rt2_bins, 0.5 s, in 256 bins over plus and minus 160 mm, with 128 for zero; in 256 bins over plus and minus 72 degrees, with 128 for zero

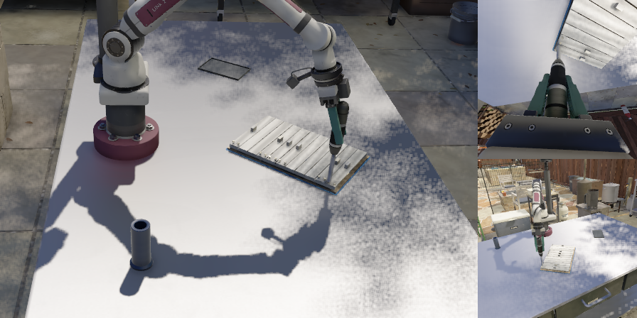R 503 -219 160, 31 -13 -94, 40 92 0, 31. Camera 69 -1439 925, 13 82 -56, 99 -12 7

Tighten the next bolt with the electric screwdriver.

0 128 128 127 128 128 128 255
